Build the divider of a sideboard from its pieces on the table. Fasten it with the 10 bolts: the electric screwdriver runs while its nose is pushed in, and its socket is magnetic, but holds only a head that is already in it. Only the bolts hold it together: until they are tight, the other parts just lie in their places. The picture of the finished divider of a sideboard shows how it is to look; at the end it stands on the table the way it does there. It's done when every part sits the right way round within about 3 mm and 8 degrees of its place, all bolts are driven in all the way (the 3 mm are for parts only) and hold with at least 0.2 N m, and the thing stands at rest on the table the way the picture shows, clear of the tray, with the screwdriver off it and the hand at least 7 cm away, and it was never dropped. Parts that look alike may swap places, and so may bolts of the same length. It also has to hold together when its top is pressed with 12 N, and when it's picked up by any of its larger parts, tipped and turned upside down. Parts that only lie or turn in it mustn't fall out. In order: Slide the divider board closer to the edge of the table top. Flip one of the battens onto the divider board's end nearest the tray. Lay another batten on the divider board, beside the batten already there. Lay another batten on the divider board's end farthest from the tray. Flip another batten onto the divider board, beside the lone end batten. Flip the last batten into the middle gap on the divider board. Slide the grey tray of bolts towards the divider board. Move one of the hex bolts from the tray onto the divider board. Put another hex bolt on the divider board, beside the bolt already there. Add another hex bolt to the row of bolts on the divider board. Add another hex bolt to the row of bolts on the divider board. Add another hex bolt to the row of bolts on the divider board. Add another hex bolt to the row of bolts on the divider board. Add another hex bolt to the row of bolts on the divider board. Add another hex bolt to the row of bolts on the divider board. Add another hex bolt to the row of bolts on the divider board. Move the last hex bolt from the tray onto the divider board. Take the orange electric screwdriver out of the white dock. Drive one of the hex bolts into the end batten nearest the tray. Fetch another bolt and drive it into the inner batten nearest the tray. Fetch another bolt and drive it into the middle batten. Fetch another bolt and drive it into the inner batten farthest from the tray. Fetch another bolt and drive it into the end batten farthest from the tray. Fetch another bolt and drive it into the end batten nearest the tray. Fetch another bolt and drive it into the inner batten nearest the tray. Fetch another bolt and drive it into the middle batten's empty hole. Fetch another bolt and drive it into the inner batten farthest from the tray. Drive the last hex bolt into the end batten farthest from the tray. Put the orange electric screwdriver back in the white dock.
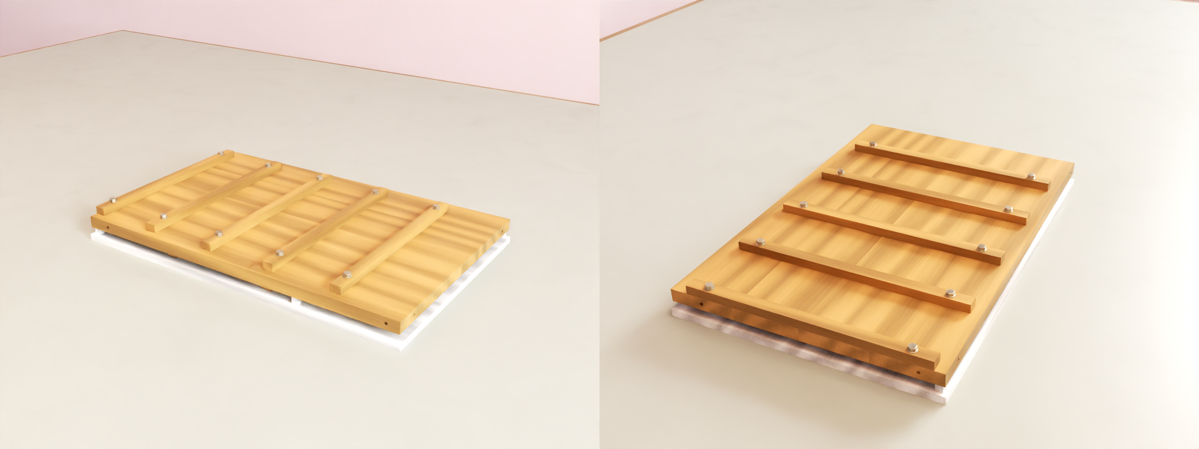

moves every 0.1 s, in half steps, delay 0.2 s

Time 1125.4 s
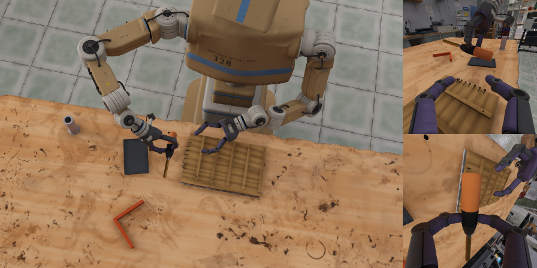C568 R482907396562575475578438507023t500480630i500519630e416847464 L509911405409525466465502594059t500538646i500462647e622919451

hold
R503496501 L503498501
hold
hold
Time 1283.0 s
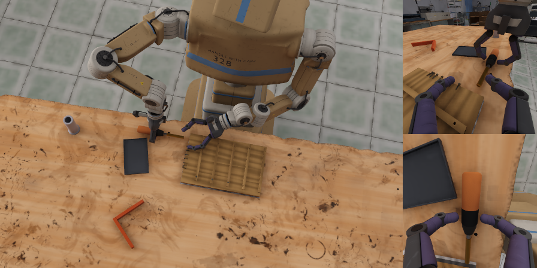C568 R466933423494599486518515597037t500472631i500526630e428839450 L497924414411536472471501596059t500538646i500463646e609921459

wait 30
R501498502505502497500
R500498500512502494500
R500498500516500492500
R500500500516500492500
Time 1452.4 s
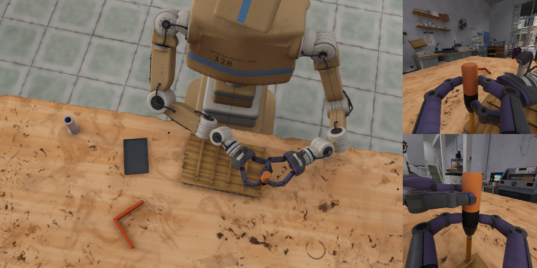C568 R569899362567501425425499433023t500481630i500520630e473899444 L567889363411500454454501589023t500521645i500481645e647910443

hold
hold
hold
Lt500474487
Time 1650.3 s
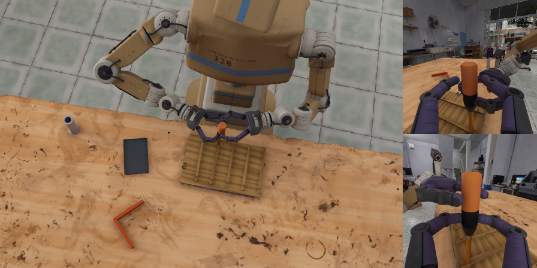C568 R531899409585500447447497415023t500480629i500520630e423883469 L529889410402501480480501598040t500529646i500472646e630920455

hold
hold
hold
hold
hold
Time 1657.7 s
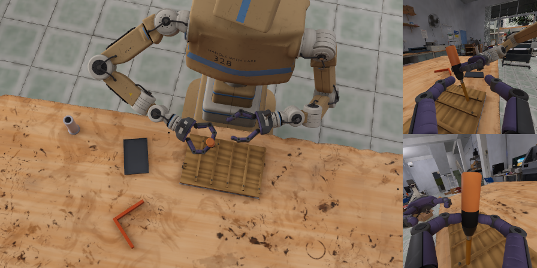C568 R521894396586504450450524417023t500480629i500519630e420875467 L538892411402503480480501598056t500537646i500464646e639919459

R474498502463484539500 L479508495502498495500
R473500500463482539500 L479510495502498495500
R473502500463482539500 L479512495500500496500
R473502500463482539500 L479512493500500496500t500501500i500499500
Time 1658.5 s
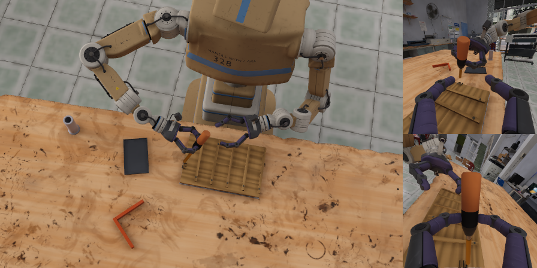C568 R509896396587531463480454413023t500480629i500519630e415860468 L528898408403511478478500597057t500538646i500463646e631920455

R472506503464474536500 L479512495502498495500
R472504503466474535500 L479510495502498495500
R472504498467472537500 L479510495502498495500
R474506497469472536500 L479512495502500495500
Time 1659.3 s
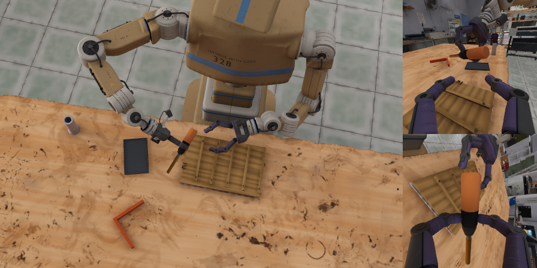C568 R496901396576559473543423452023t500480629i500519630e416848466 L518905405405518476476501597058t500538646i500463646e622921452

R472508498472466534500 L481512494500498496500
R473510500472464534500 L479512495500498496500
R476510501474462533500 L480510492502498495500
R474512502475462535500 L479510493502498495500
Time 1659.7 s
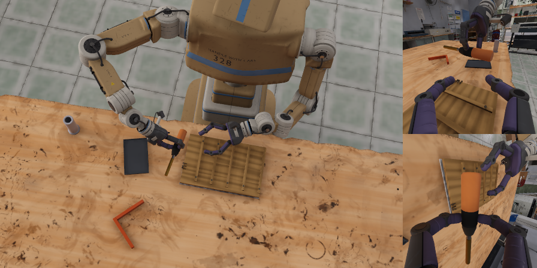C568 R489904396566572477569430482023t500480629i500519630e418842463 L513908403406522476475501597059t500538646i500463646e618919453

R474512502477462534500 L479510493502498495500
R472512503479462533500e519472484 L479508495500498496500
R474512502480460532500 L479508495500498496500
R479510502483464529500 L483508497
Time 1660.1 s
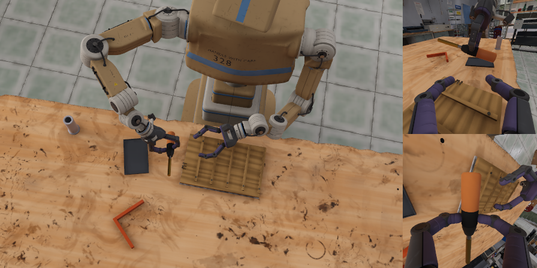C568 R482908396553583480585450517023t500480629i500519630e420837460 L508911401407526475474501597059t500539646i500462646e613919451

R487504502490480516500 L491502500501500497500
hold
R502496504501500502500
hold
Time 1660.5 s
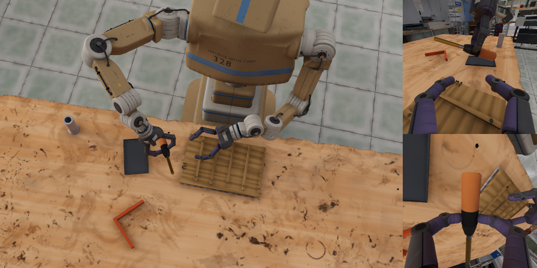C568 R478911396543588481586466539023t500480629i500519630e423832458 L505913400408528474474501596059t500539646i500462646e609919450

hold
hold
R498498501496494506500 L500500500
R487506502491478518500 L491504496501500497500
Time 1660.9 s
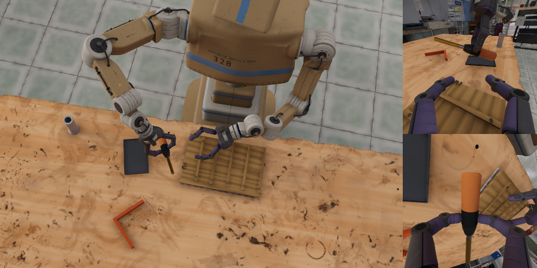C568 R478911396543588482586466538023t500480629i500519630e424832457 L505913400408529474473501596059t500539646i500462646e609919450

R479512502487464527500 L482508496501498497500
R474516502487456531500 L478512496500498496500
R473516505489456532500 L480510497500498496500
R472516503489456532500 L480510497502498495500
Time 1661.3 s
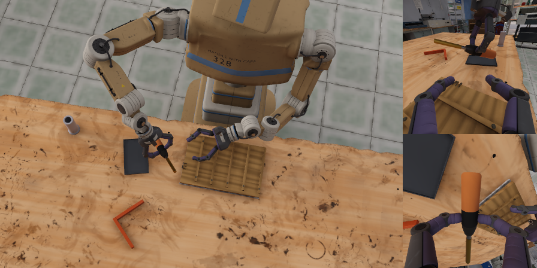C568 R474914396533593483580482556023t500480629i500519630e425830456 L502915399408530474473501596059t500539646i500462646e607918450

R470518502492456533500i500479488 L480512497502498495500
R470520502495454534500e522504473 L480512497
R471522501497454533500 L482510496501500497500e489490483
R474522502499458530500 L487508496500498496500
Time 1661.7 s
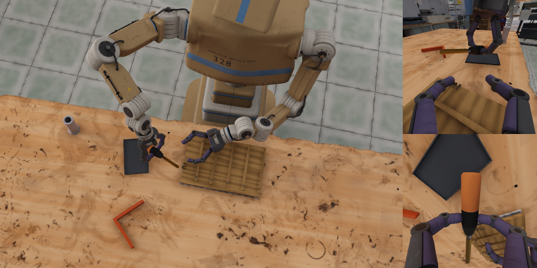C568 R466919396516598485558503581023t500480629i500519630e430827452 L497918398410534473472501596059t500539646i500462646e603917449

R479524502501460529500e522514473 L492510497e498494483
R487522502501468524500 L497508499
R496524502500478518500 L500508500
R504522500498488510500 L501508502
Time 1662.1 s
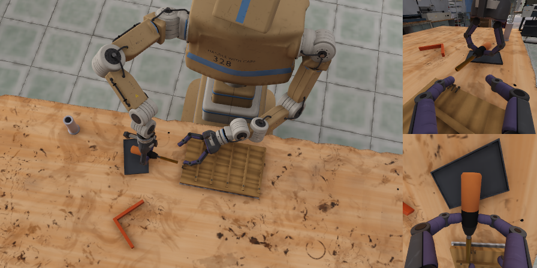C568 R460925396499599487528513595023t500480629i500519630e435829446 L494921397411536473471501596059t500539646i500462646e602916446

R510518502500494504500 L502508504
R510510502
L503500501
R504498503
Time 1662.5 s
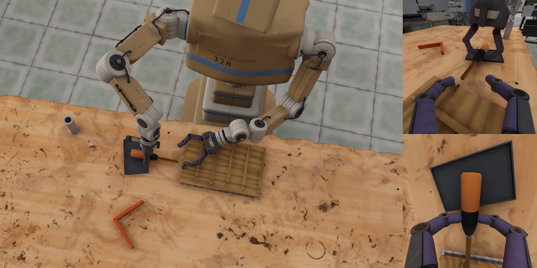C568 R461930396494599487519514597023t500480629i500519630e438832443 L493923397411536473471501596059t500539646i500462646e603916447

hold
hold
hold
hold
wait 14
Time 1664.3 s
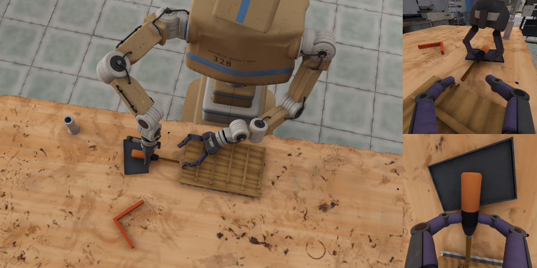C568 R461931396494599487519514597023t500480629i500519630e438832442 L494924397411536473471501596059t500539646i500462646e603916447

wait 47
R504496500499500498500 L503500505
R506496499 L505504506
R509496500499500498500i500480488 L506506508
R513496498498500496500 L505506511502502499500
R511496499 L505506509
R509496500 L504506504500500500500
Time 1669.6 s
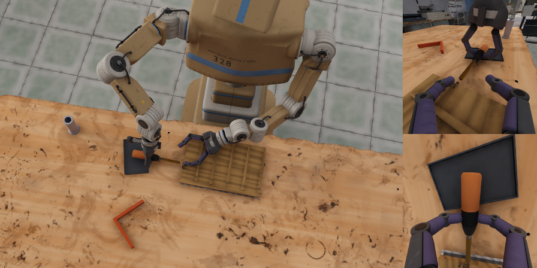C568 R462931396495599486519514597023t500480629i500519630e438833442 L494925398411536473471501596059t500539646i500462646e603916448

hold
R505496502 L501500502
hold
R503494501 L501498502
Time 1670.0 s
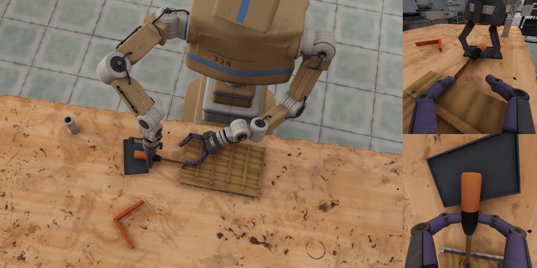C568 R464931395496599486520515597023t500480629i500519630e438833442 L494926399411536473472501596059t500539646i500462646e604917448

R503494501
hold
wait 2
L503500501
L503504501
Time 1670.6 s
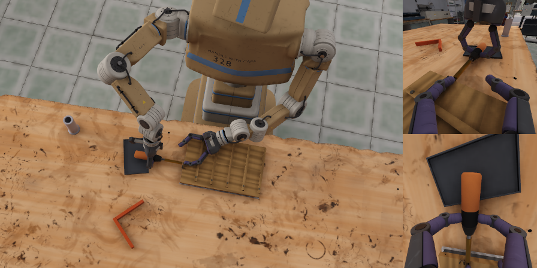C568 R464931395496599486519515597023t500480629i500519630e439833442 L494927399411536473472501596059t500539646i500462646e604917448

L503504501
L501504502
L501506502
hold
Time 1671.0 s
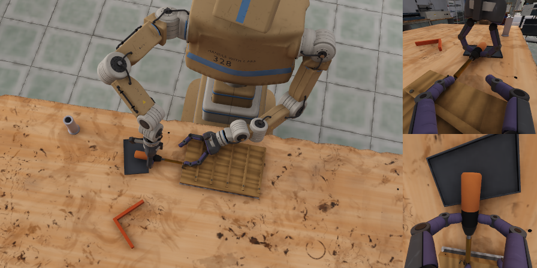C568 R464931395496599486519515597023t500480629i500519630e439833442 L494928399411536473472501596059t500539646i500463646e604917448

L504504503i500499501
hold
hold
L503504501
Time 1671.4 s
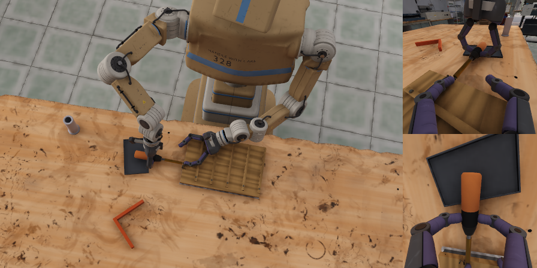C568 R464931395496599486519515597023t500480629i500519630e439833442 L494928399411536473472502596060t500539646i500462646e604917449

Le487502513
hold
hold
hold
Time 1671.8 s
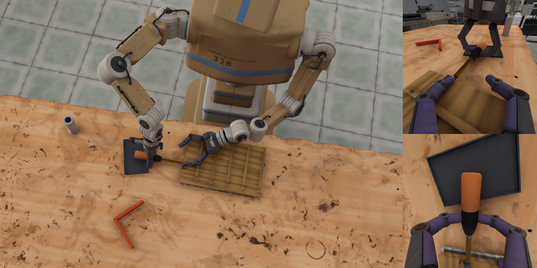C568 R464931395496599486519515597023t500480629i500519630e439833442 L494928399411536473472502596059t500539646i500462647e603917450

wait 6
Rt500512494
hold
hold
Li500499500
hold
hold
hold
hold
hold
Li500499501
hold
hold
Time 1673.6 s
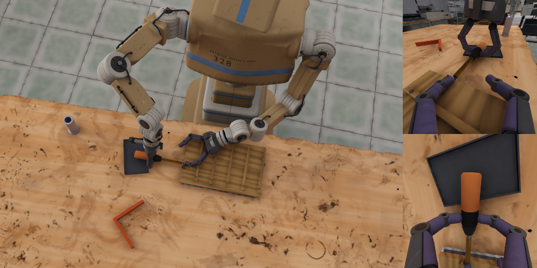C568 R464931395496599486519515597023t500480630i500519630e439833442 L494928399411536473472502596060t500539646i500462646e602917451

hold
R503496501
R505496502
R507496501
Li500499500
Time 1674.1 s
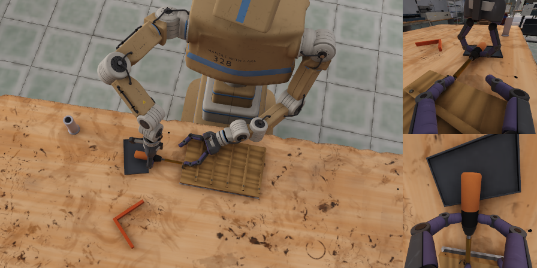C568 R464931395496599486519515597023t500480630i500519630e439833442 L494928399411536473472502596060t500539646i500462647e602917451

R505494502
R507494501
hold
R507494501
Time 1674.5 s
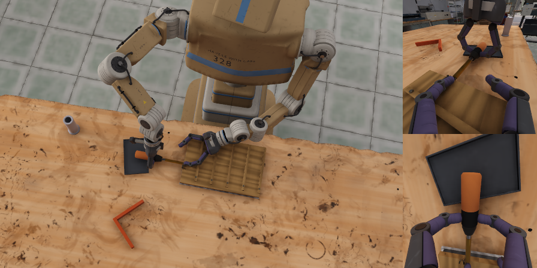C568 R465931395496599486520515597023t500480630i500519630e439833441 L494928399411536473472502596060t500539646i500462647e602918451

hold
hold
Rt500513493
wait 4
Li500501500
hold
hold
hold
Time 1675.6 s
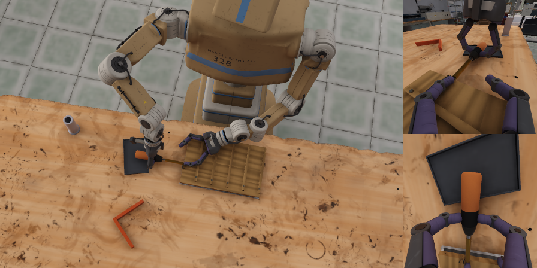C568 R465931395496599486520515597023t500480630i500519630e439833441 L494928399411536473472502596060t500539646i500461647e603918451

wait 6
Li500500501
hold
hold
hold
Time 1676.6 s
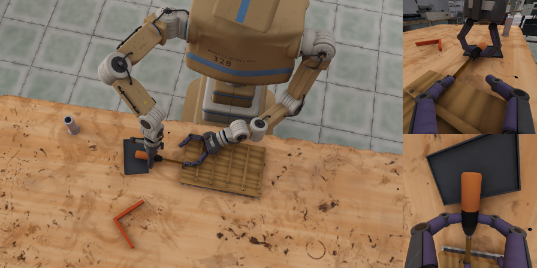C568 R465931395496599486520515597023t500480630i500519630e439833441 L494928399411536473472502596060t500539646i500462647e603918451

Li500501500
hold
hold
hold
hold
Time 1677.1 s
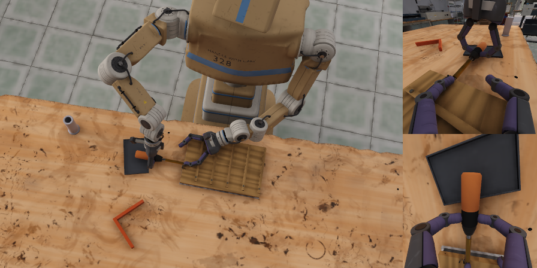C568 R465931395496599486520515597023t500480630i500519630e439833441 L494928399411536473472502596060t500539646i500462647e603918451

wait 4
R507494501
R509494500
R511496499
R511496499
hold
hold
R506496499
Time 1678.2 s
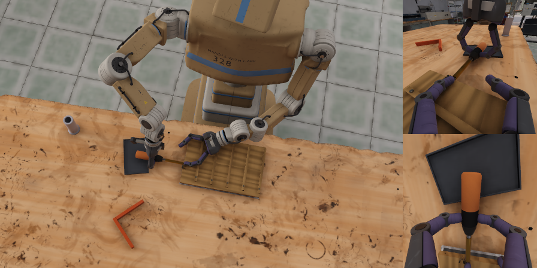C568 R465931395496599486520515597023t500480630i500519630e440833441 L494928399411536473472502596060t500539646i500462647e603918451

R503496501
R501494502
R500494500
hold
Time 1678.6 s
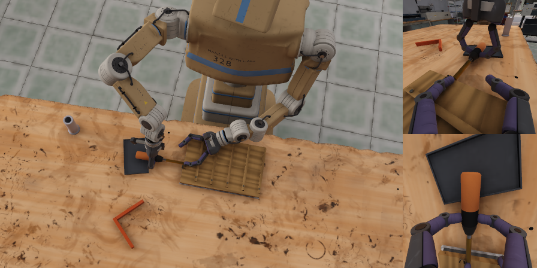C568 R465931395496599486519515597023t500480630i500519630e440833441 L494928398411536473472502596060t500539646i500462647e603918451

hold
hold
hold
hold
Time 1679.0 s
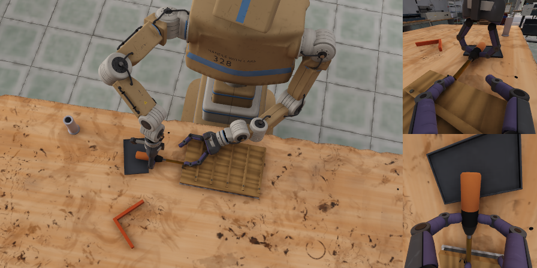C568 R465931394496599486519515597023t500480630i500519630e440833441 L494928399411536473472502596060t500539646i500462647e602917451

hold
hold
hold
hold
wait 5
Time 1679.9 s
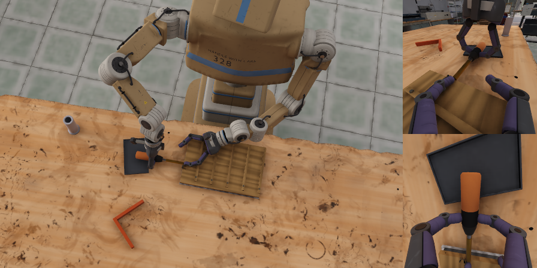C568 R465931394496599486519515597023t500480630i500519630e440833441 L494928399411536473472502596060t500539646i500462647e602917451

Li500502500
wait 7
R502496504
R504496503 L502502504
L502500504
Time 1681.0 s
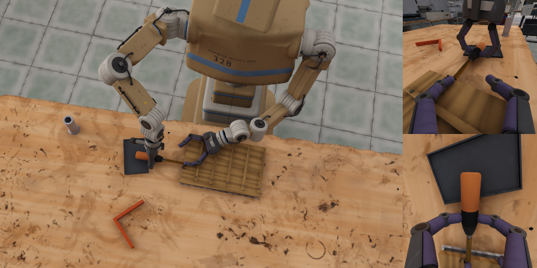C568 R465931394496599486519515597023t500480630i500519630e440833441 L494928398411536473472502596060t500539646i500462646e602917451

L502496504
L503494501
L503492501
L500490500
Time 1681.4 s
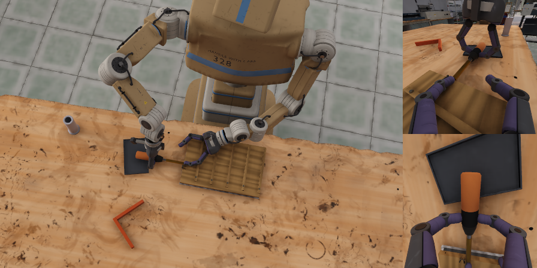C568 R465931395496599486519515597023t500480630i500519630e440833441 L494927399411536473472501596059t500539646i500463647e602917451

R502496504 L500488500i500499500
R499494503 L502488499
R496494504 L502488499
R492494506 L501490497e502494486
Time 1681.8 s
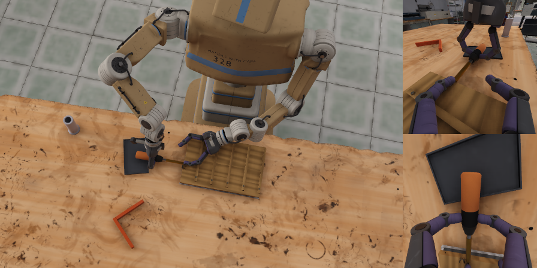C568 R465931395496599486519515597023t500480630i500519630e439833441 L494926398411536473472501596059t500539646i500463647e602917450

R489496505 L501490497
R488496504 L503494496e508494480
R490496503 L503496496
R493496504
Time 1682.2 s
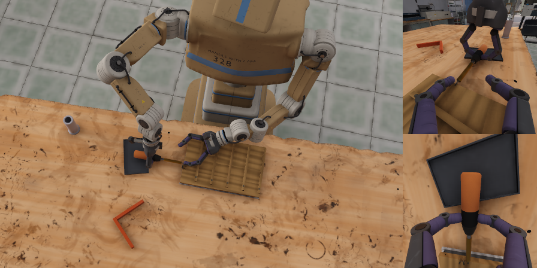C568 R463931395496599486519515597023t500480630i500519630e438833442 L494924398411536473472501596059t500539646i500463647e602916448

hold
hold
hold
hold
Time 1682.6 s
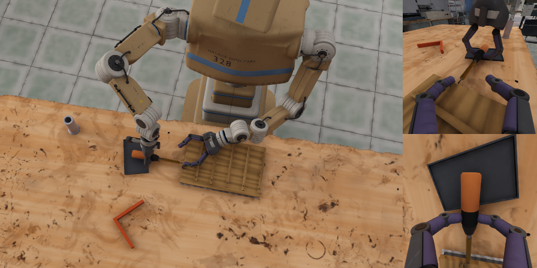C568 R461931396496599486520515597023t500480630i500519630e437833443 L494924397411536473472501596059t500539646i500463647e603916446

hold
R501496502
hold
hold
hold
hold
hold
hold
Ri500480489
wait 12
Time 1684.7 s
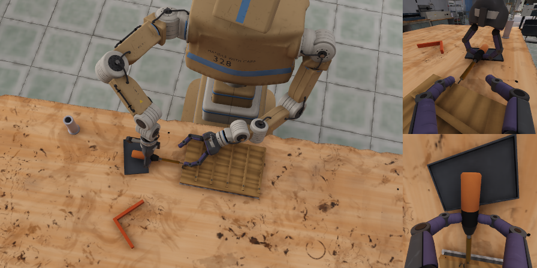C568 R461931396496599486519515597023t500480630i500519630e437833443 L494924397411536473472501596059t500539646i500463647e603916446

hold
hold
hold
hold
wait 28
